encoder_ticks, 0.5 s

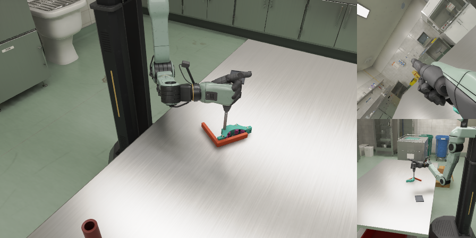R joints 58 8 106 88 -86 21, 513 -197 975, 42 91 -4, 91 -42 4, 0, tips 80 114 95, 30 41 75, 7 38 73, -15 38 79. Torso joints 539. Base. Camera 694 -1130 1542, -33 71 -63, 91 41 -1
2703,2137,3251,3048,1069,2284,0,80,114,95,30,41,75,7,38,73,-15,38,79,539,0,0,2048

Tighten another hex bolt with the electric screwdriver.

2703,2135,3228,3059,1073,2271,0,79,114,96,29,44,72,6,41,69,-15,41,74,539,0,0,2048
